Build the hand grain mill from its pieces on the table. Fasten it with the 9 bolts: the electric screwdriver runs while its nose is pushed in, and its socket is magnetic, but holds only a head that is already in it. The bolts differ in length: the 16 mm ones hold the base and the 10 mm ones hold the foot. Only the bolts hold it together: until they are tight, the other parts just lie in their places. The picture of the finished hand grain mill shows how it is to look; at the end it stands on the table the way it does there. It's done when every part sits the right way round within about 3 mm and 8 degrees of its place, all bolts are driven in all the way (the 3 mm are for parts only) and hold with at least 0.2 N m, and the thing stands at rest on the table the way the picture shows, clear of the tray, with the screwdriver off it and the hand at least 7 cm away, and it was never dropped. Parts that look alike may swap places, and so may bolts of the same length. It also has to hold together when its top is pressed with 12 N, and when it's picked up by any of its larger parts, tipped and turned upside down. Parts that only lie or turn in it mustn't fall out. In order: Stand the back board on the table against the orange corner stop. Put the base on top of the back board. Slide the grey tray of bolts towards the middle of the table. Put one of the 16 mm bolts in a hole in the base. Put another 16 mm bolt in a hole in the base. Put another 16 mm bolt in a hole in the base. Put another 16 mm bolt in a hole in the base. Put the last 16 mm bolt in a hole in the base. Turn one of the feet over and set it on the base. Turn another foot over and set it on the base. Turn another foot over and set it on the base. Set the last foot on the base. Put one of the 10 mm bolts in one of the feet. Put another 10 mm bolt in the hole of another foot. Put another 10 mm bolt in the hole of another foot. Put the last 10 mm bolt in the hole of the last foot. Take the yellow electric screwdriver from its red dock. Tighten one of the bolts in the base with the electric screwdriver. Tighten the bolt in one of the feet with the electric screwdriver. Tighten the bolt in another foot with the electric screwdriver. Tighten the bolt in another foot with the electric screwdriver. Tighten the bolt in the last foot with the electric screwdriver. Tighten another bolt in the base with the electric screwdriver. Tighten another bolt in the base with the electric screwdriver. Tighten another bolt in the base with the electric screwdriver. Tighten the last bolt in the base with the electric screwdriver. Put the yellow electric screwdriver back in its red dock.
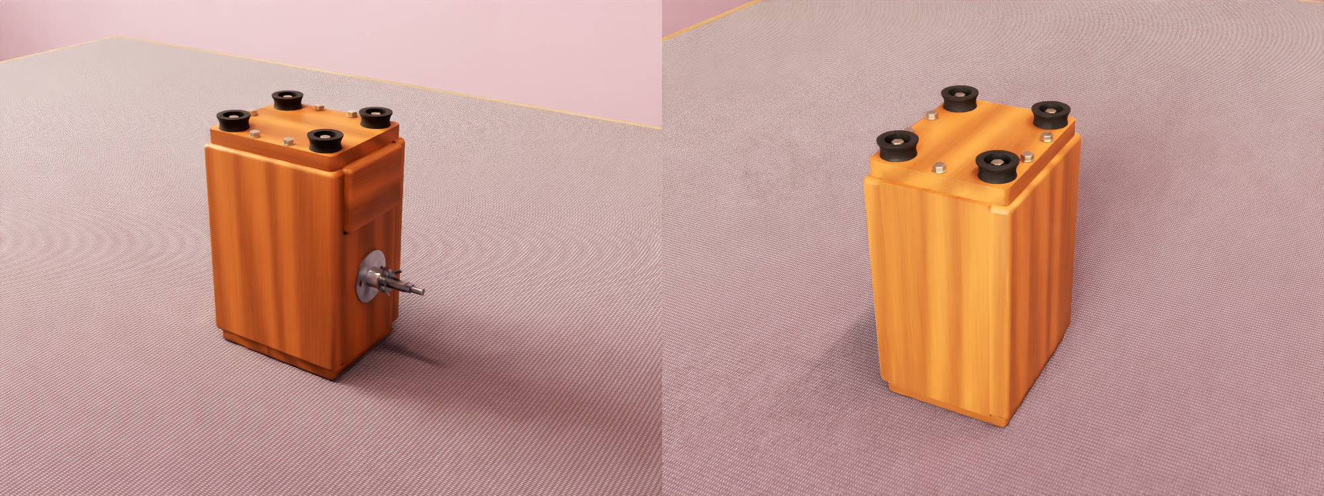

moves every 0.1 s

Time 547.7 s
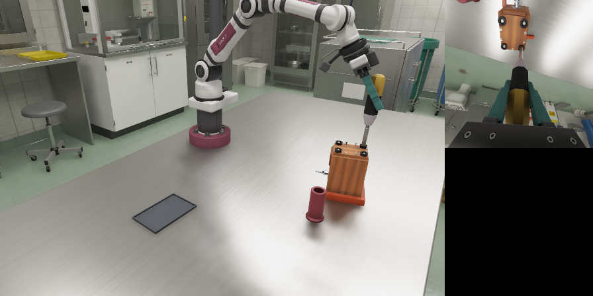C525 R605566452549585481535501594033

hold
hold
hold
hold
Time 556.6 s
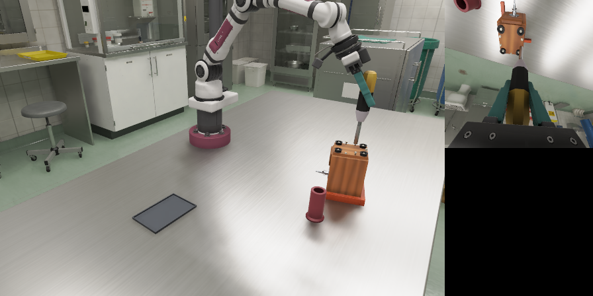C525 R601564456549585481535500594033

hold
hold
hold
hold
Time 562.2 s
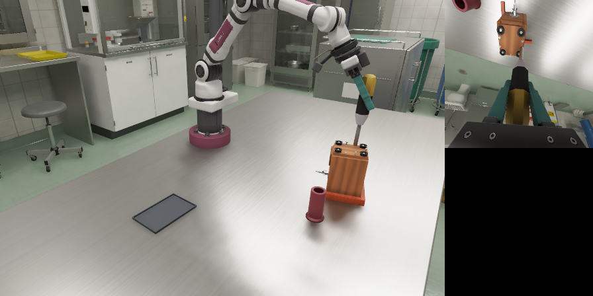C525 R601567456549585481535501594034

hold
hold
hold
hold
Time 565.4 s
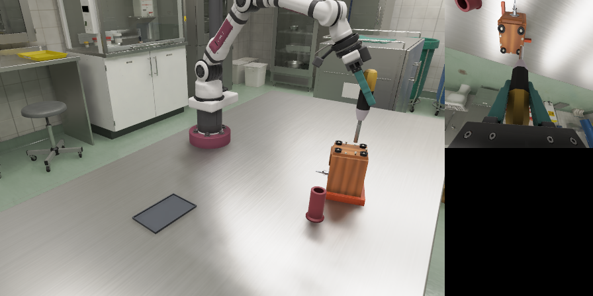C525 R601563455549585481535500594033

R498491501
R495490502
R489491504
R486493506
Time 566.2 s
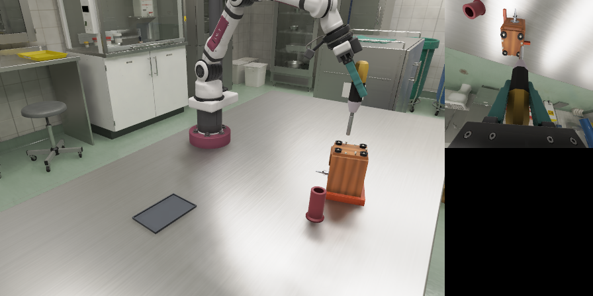C525 R595558458549585481535500594033

hold
hold
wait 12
R500502500
R500505500
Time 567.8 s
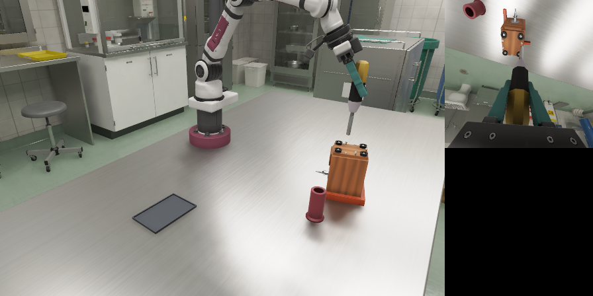C525 R595558457549585481535500594033

R499507501
R499507501
R499506500
R500504500
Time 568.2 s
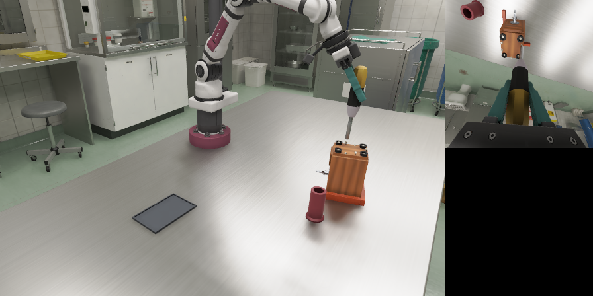C525 R595562458549585481535500594033

R500504500
R500504500
R500503500
R500503500
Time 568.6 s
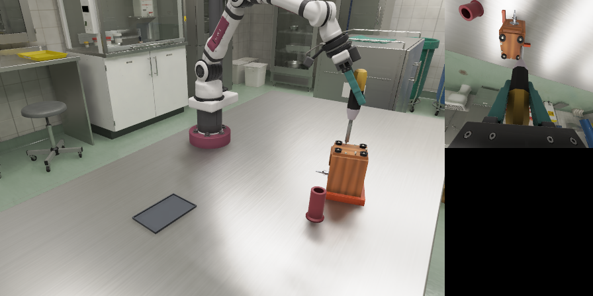C525 R595563457549585481535500594033

R500504500
R500506500
hold
hold
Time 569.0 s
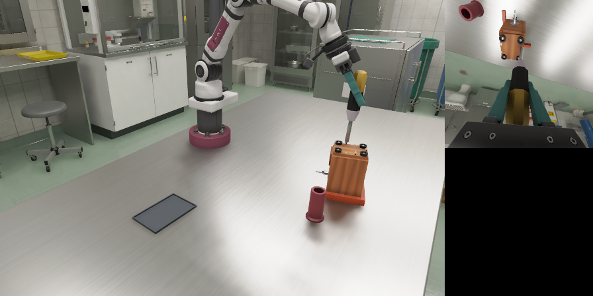C525 R595564457549585481535501594033

hold
R500501500
R500500500
R500499500
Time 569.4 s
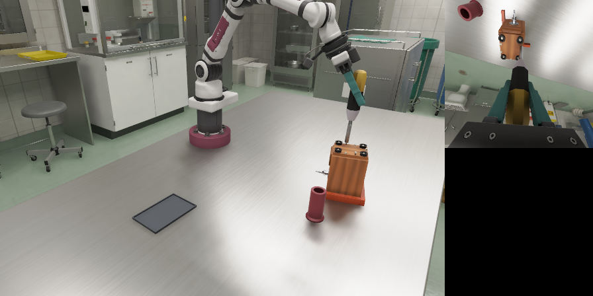C525 R595564458549585482535500594033

hold
hold
hold
hold
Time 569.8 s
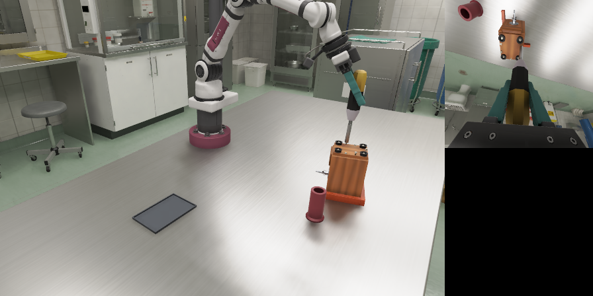C525 R595564458549585481535500594033

hold
hold
hold
hold
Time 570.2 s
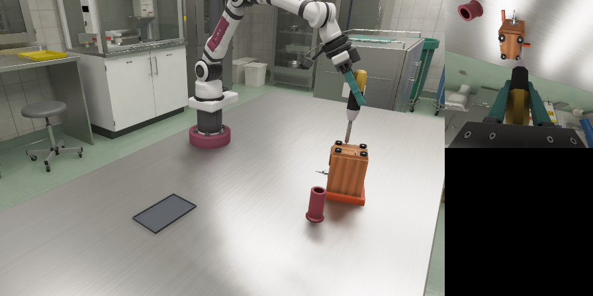C525 R595564458549585482535500594033

hold
hold
hold
hold
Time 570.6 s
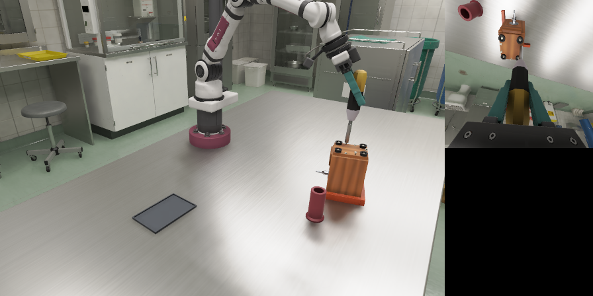C525 R595564458549585482535500594033

hold
hold
hold
hold
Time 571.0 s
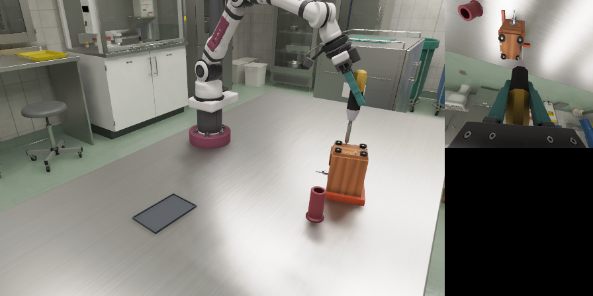C525 R595564458549585482535500594033

R500501500
R500502499
R500505499
R501508499
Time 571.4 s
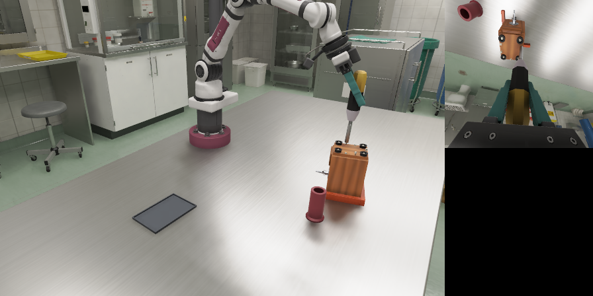C525 R595565458549585482535500594033

R501509499
R501509499
hold
hold
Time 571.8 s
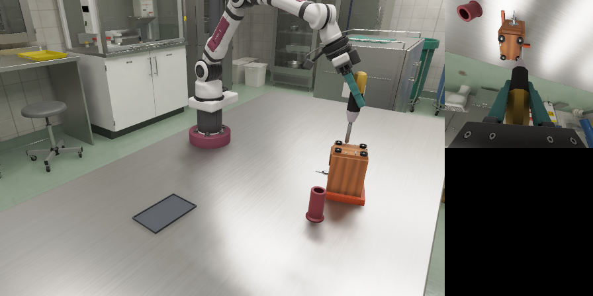C525 R595565457549585482535500594033

hold
hold
hold
R501509499
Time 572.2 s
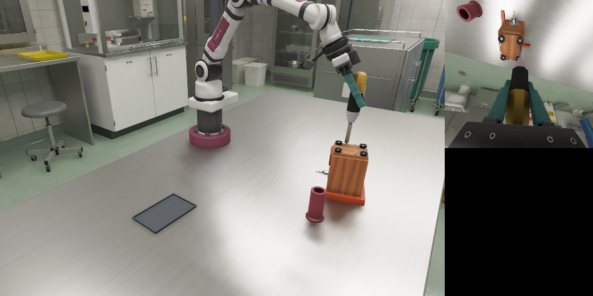C525 R595565457549585482535500594033

hold
hold
hold
hold
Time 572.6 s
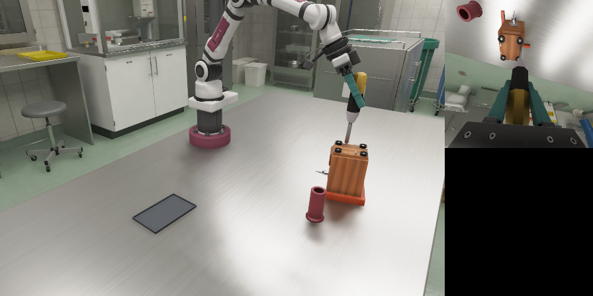C525 R595566457549585482535500594033

hold
hold
R501509499498500500500
R501509498
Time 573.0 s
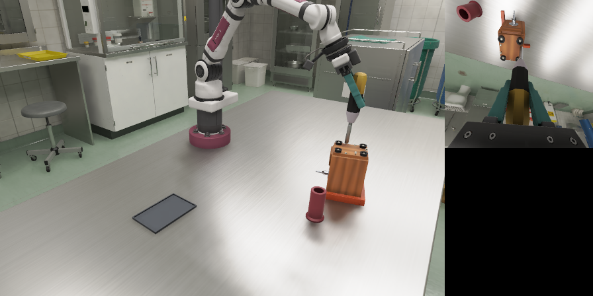C525 R595566458549585482535500594033

hold
R501509497497500501500
hold
hold
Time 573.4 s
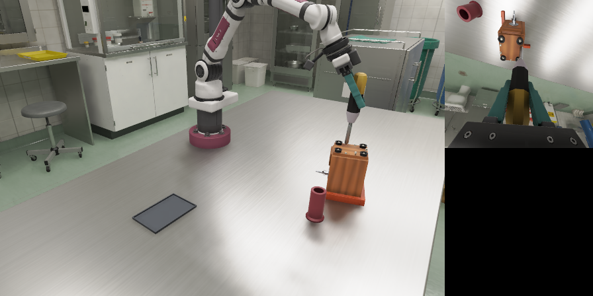C525 R595566457549585482535500594033

R500508496496500500500
hold
R501509496
R501509497
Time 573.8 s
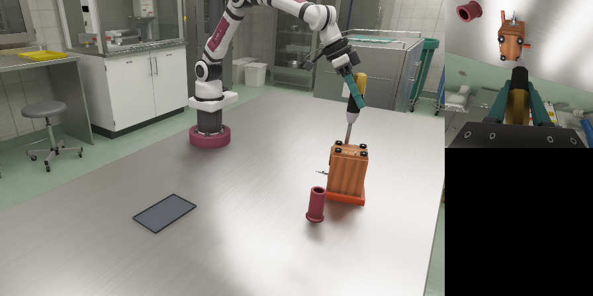C525 R595566457549585482535500594033

hold
hold
hold
R500509496
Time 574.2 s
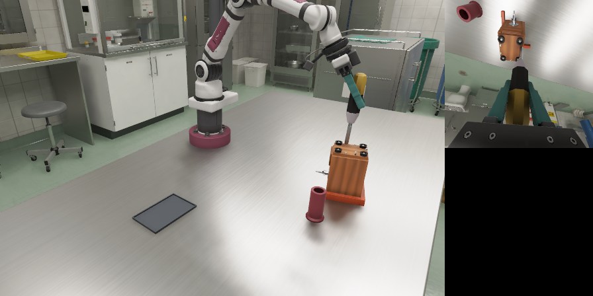C525 R595566458549585481535500594033

hold
hold
hold
R500509496
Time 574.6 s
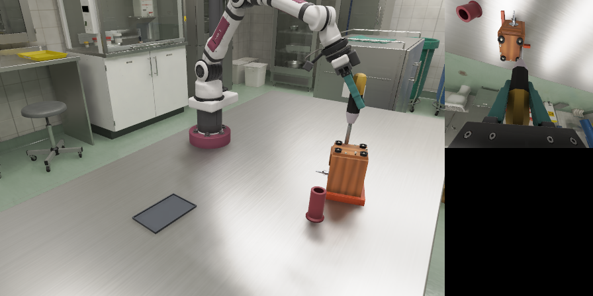C525 R595566458549585482535500594033

hold
hold
hold
hold
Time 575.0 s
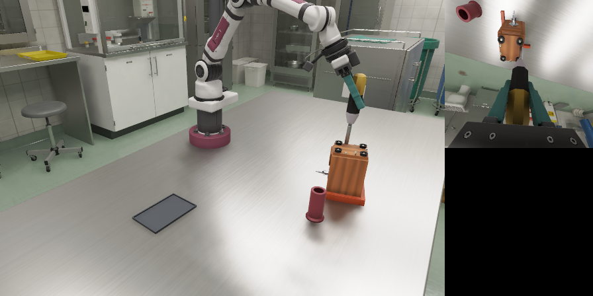C525 R595566457549585482535500594033

hold
hold
hold
hold
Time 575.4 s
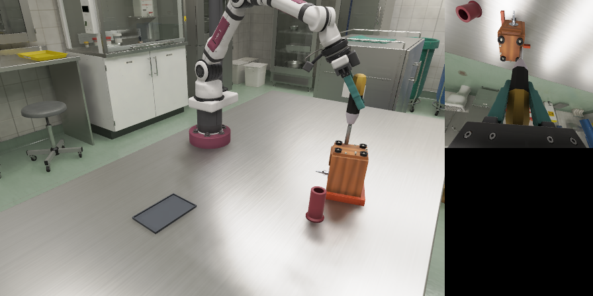C525 R595567458549585482535500594033

hold
hold
hold
hold
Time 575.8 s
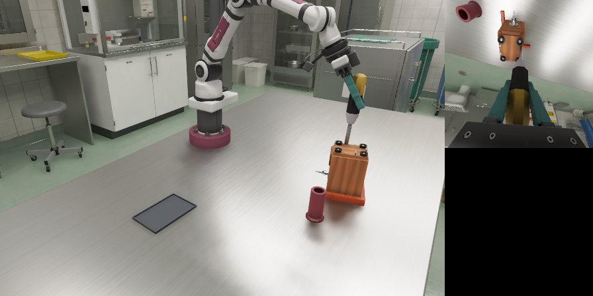C525 R595567458549585482535500594033

hold
hold
hold
hold
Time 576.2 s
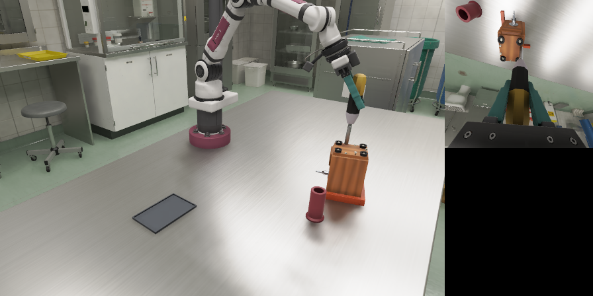C525 R595567458549585482535500594033

hold
hold
hold
hold
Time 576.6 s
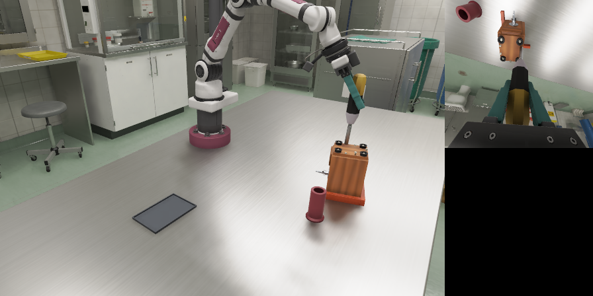C525 R595567458549585482535500594033

hold
hold
hold
hold
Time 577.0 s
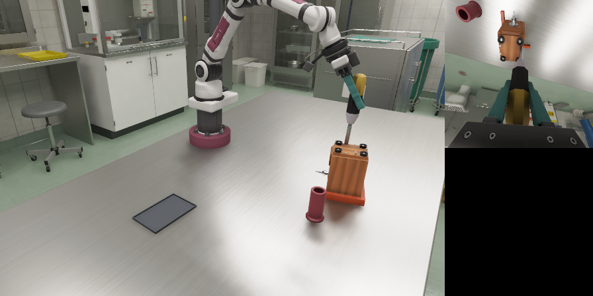C525 R595567458549585482535500594033

hold
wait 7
R500508497
R500508498497500501500
R501508498498500501500
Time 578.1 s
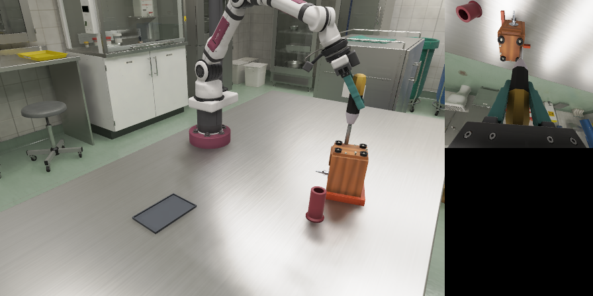C525 R595567458549585481535500594033

R501508499
R501507499499500500500
hold
R500505500
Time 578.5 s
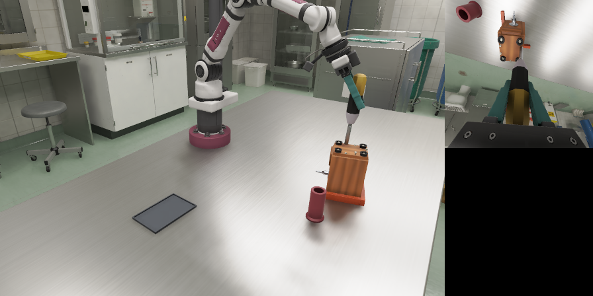C525 R595567458549585482535500594033

R500503500
R500500500
R499497500
R499497500
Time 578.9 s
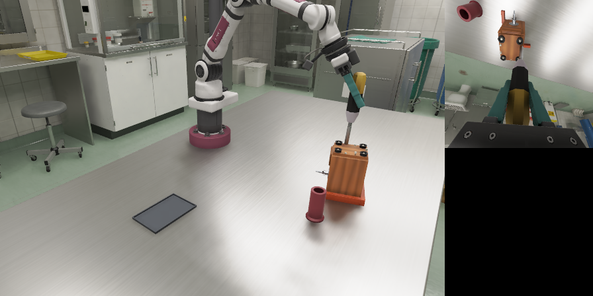C525 R595566458549585481535500594033

R500498500
R500497500
R500496500
R499494500
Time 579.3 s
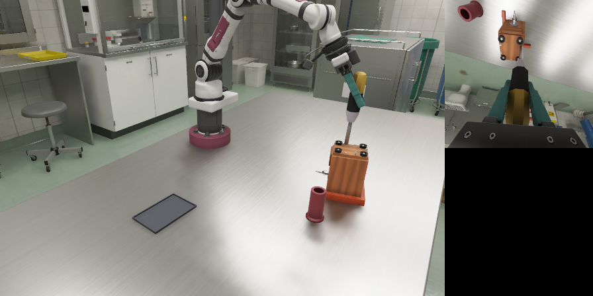C525 R595565458549585481535501594033

R499492500
R500493500
R500493500
R500492500
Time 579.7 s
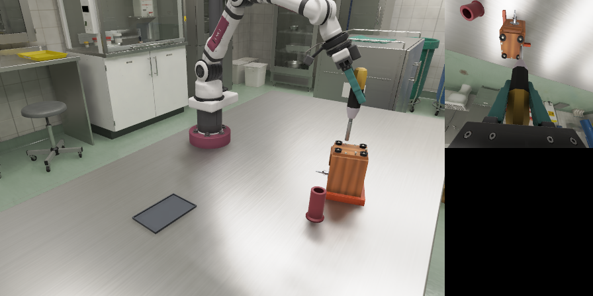C525 R595562458549585481535501594033

R501491499
R504492495
R508494489
R513495483
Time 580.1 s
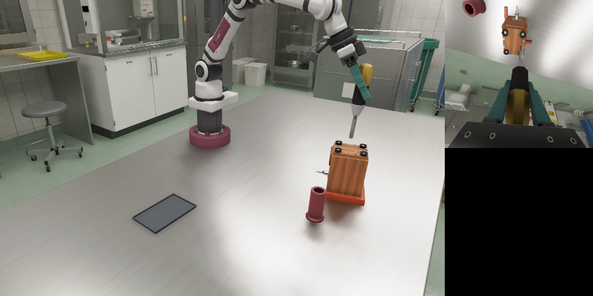C525 R597559454549585481535501594033

R516496479
R516496479
R514496481
R510496486
